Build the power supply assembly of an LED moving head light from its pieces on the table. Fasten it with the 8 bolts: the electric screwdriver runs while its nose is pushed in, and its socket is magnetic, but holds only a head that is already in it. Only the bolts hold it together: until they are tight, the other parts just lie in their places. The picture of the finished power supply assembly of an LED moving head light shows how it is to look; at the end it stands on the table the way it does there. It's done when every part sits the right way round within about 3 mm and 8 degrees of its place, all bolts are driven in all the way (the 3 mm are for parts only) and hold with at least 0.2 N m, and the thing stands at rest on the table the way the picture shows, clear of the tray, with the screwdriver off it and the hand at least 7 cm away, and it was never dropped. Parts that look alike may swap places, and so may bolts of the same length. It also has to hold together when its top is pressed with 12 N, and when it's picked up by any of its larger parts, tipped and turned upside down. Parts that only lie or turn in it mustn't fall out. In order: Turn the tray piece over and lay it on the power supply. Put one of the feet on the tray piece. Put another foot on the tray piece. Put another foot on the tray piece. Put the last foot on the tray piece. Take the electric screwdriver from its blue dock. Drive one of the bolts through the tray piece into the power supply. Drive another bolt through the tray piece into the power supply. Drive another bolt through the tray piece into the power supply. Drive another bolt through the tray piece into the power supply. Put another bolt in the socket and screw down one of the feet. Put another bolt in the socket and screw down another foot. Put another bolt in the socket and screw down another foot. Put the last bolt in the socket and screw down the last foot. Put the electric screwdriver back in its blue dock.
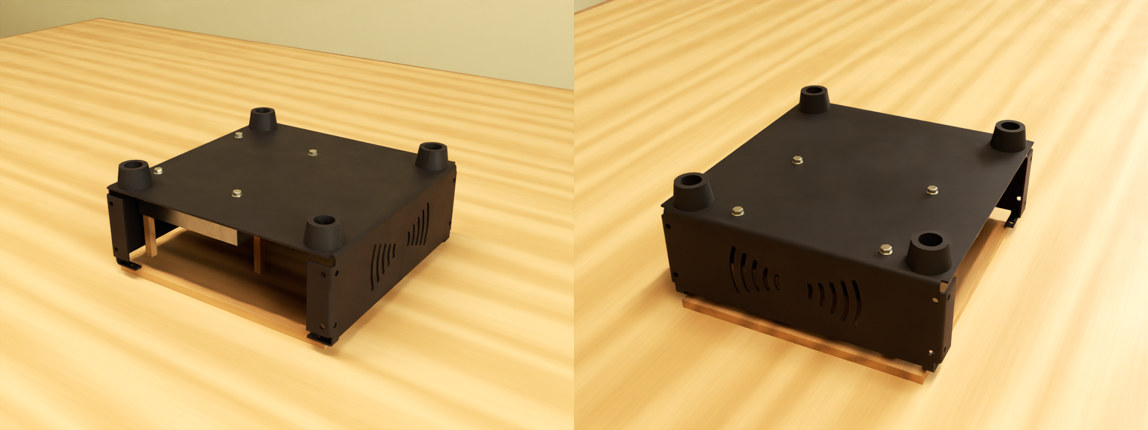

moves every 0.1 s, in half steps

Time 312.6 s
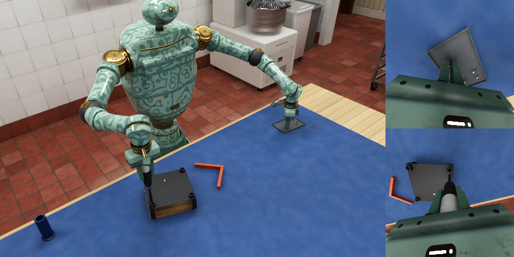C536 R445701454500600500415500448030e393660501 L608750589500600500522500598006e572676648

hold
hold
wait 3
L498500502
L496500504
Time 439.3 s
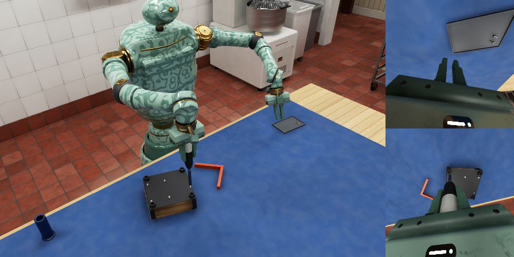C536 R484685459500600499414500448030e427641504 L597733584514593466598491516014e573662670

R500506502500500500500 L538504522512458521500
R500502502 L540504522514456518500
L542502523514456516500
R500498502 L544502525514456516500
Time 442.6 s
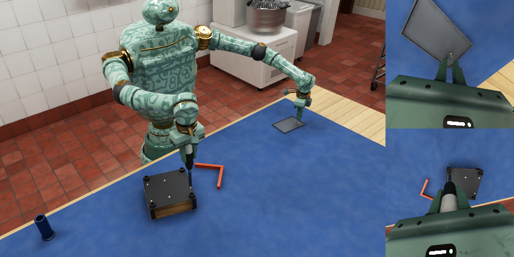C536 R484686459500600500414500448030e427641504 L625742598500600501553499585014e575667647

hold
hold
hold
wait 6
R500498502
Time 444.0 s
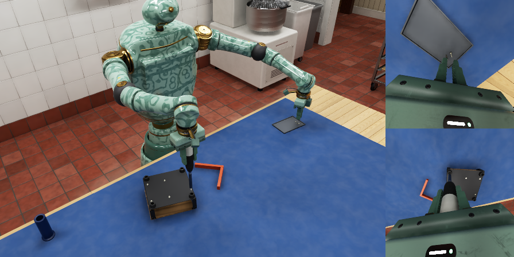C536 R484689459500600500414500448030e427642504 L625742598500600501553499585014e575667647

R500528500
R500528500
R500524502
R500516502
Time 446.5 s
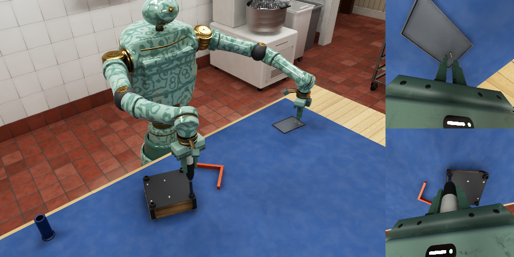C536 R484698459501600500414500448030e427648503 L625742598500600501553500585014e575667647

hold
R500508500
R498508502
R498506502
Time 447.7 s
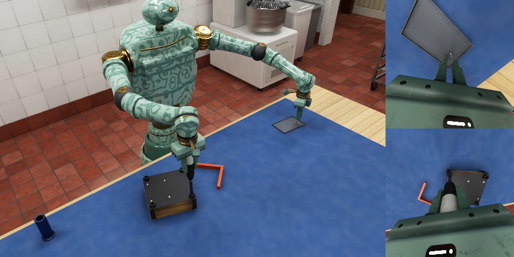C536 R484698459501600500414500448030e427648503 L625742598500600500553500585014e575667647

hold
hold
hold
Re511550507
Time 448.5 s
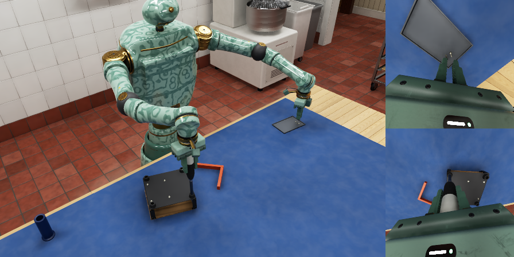C536 R484698459501600499414500448030e428654504 L625742598500600500553500585014e575668647

R496508498
hold
R500508498
R500508498
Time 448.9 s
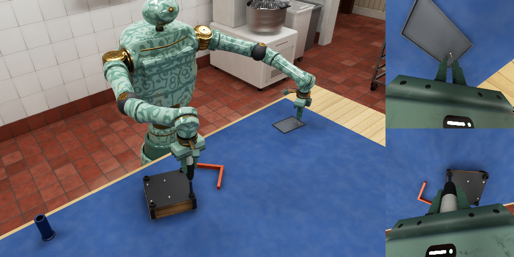C536 R484698458500600500415500448030e429654504 L625742598500600500553500585014e575668647

R500506500
hold
R498508502
hold
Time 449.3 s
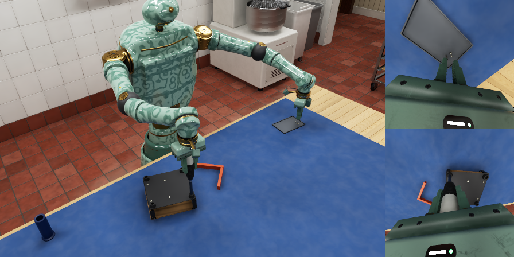C536 R484698459500600500415500448030e429654504 L625742598500600500553500585014e575668647

R496508500
hold
hold
hold
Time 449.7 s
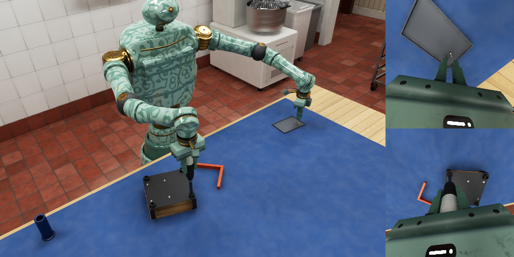C536 R484699459501600500414500448030e428654504 L625742598500600500553500585014e575668647

hold
R500508500
hold
hold
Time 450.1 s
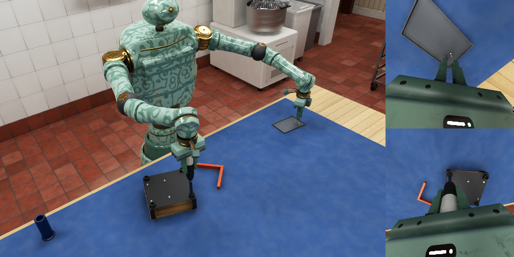C536 R484699459500600500414500448030e429654504 L625742598500600500553500585014e575668647

R498506500
hold
Re509526507
hold
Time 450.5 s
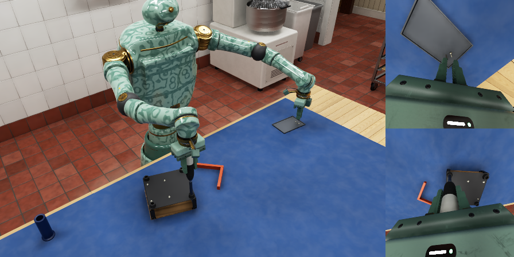C536 R484699459500600500415500448030e429656505 L625742598500600500553500585014e575668647

hold
R498510500
hold
R498510500
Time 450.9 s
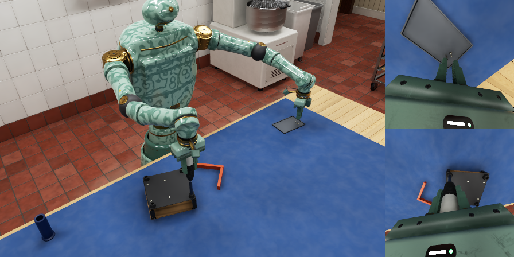C536 R484699459501600500415500448030e430657505 L625742598500600500553500585014e575667647

hold
R498510500
R498512500
hold
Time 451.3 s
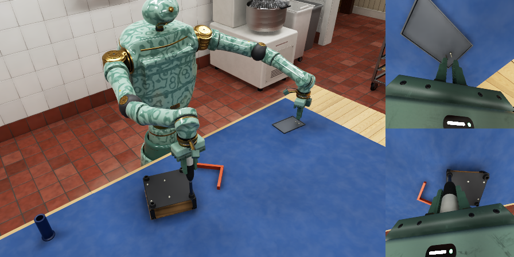C536 R484699459501600500415500448030e430657505 L625742598500600500553500585014e575668647

hold
hold
R498512500
hold
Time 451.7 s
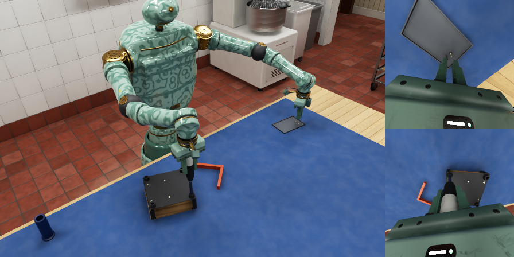C536 R484700459501600500415500448030e430657505 L625742598500600500553500585014e575668647

hold
hold
R498512498
hold
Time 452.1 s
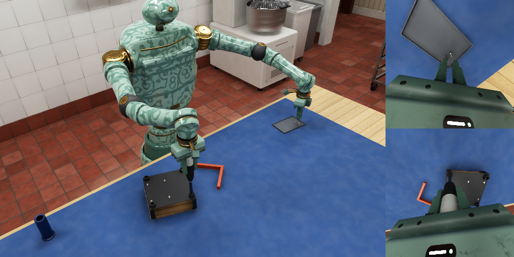C536 R484700459501600500415500448030e430657505 L625742598500600500553500585014e575668647

hold
R498512500
hold
R498512500
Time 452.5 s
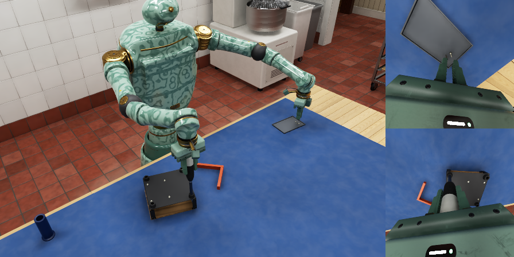C536 R484700459501600500415500448030e430658505 L625742598500600500553500585014e575668647

hold
hold
R498514500
hold
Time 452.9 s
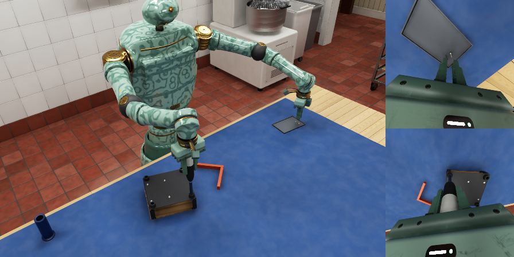C536 R484700459500600500415500448030e430658505 L625742598500600500553500585014e575667647

hold
R498512498
hold
hold
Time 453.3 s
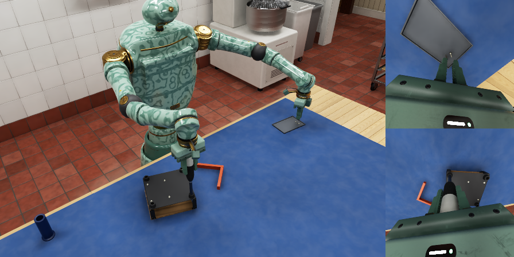C536 R484700459500600500415500448030e430657505 L625742598500600500553500585014e575668647

hold
hold
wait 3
Re513532511
hold
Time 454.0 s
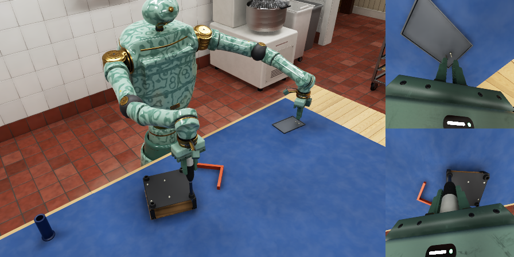C536 R484700459500600500415500448030e431659506 L624742598500600500553500585014e575668647

hold
hold
hold
hold
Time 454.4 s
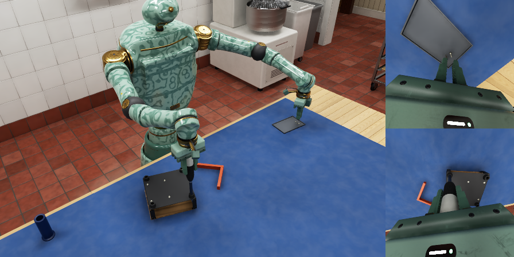C536 R484700459501600500415500448030e432661507 L625742598500600500553500585014e575668647

hold
hold
hold
hold
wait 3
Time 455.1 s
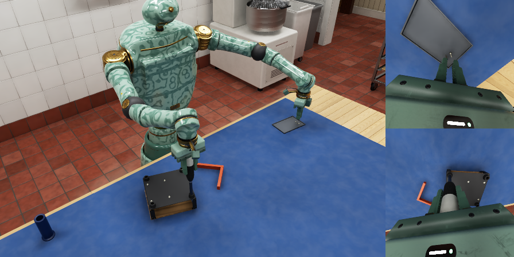C536 R484700459500600500415500448030e432661507 L625742598500600500553500585014e575668647

hold
hold
hold
hold
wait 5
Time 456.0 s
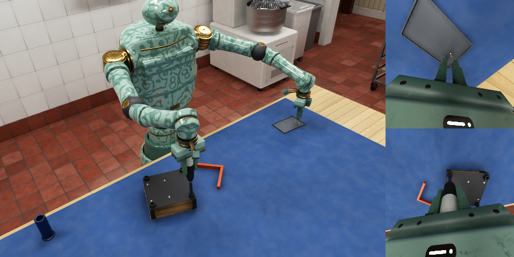C536 R484700459500600500415500448030e432661507 L625742598500600500553500585014e575668647

hold
hold
hold
hold
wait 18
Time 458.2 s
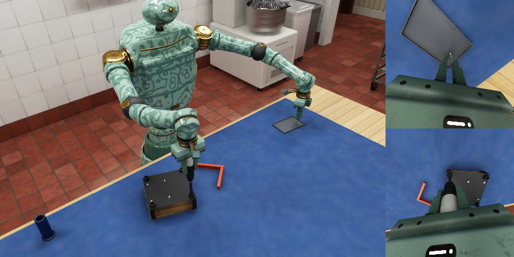C536 R484700459500600500415500448030e432661507 L625742598500600500553500585014e575668647

hold
hold
hold
hold
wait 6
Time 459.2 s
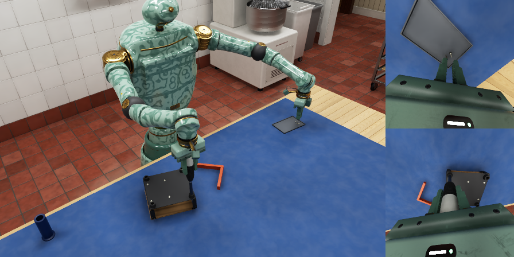C536 R484700459500600500415500448030e432661507 L625742598500600500553500585014e575668647

hold
hold
hold
hold
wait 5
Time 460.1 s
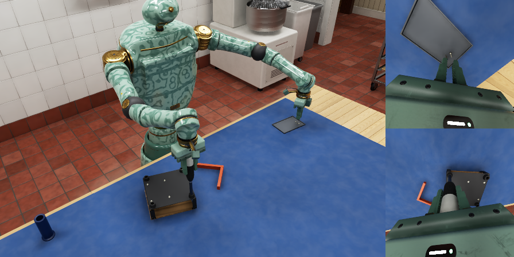C536 R484700459500600500415500448030e432661507 L625742598500600500553500585014e575668647

hold
hold
hold
hold
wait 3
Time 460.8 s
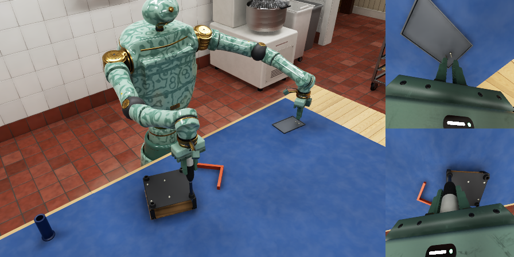C536 R484700459500600500415500448030e432661507 L625742598500600500553500585014e575668647

hold
hold
hold
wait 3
L498502500
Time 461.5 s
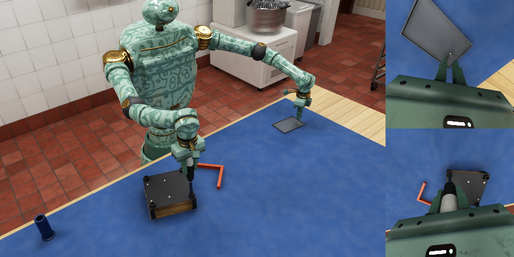C536 R484700459500600500415500448030e432661507 L625742598500600500553500585014e575668647

L496506502
L491512505
L487518507
L483526510
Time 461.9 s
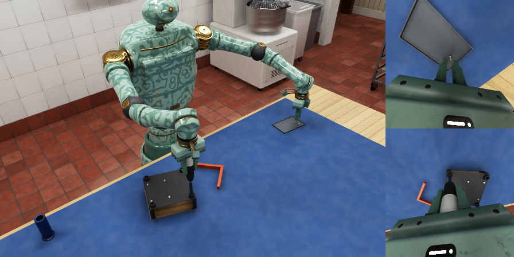C536 R484700459500600500415500448030e432661507 L623744599500600500553500585014e574668648

L483530510e498502516
L489526507
L496518502
L498510500
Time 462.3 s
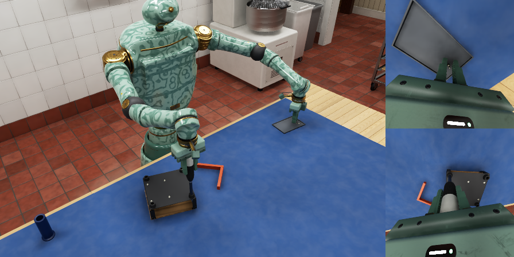C536 R484700459500600500415500448030e432661507 L621750601500600501553499585014e574669650

hold
hold
L498502498500500500486
hold
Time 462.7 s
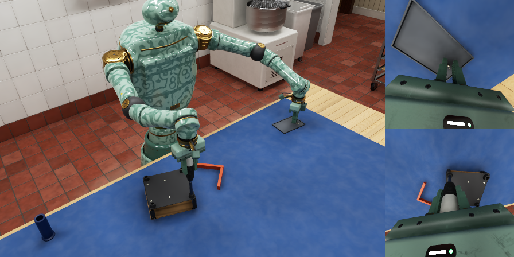C536 R484700459500600500415500448030e432661507 L620750601500600500553500585006e574670650

hold
L500502500
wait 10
L498500500
L496500502
L492500503
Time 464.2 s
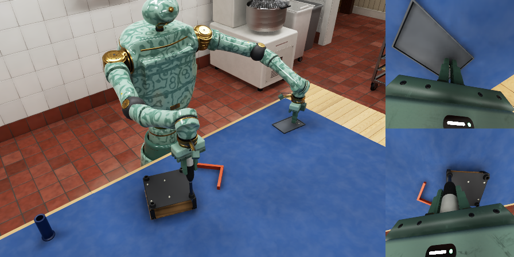C536 R484700459500600500415500448030e432661507 L620750601500600500553500585006e574669651

L489500505
L485500505
L483498504
L485498506
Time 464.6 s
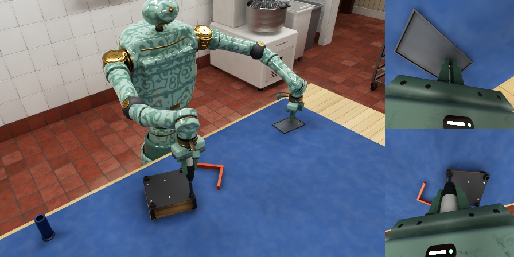C536 R484700459500600500415500448030e432661507 L617750602501600500553499585006e574669654

L489498505
L494500501
L496500500500500500514
L498498500500500500505
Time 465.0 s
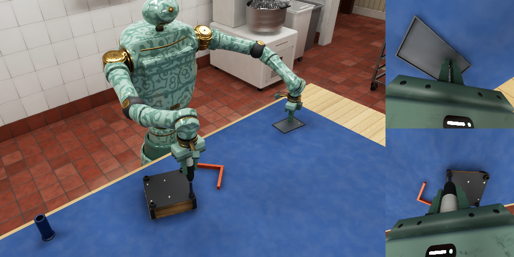C536 R484700459500600500415500448030e432661507 L615750603500600500553500585017e574668656

hold
hold
L500500500
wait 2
L500496498
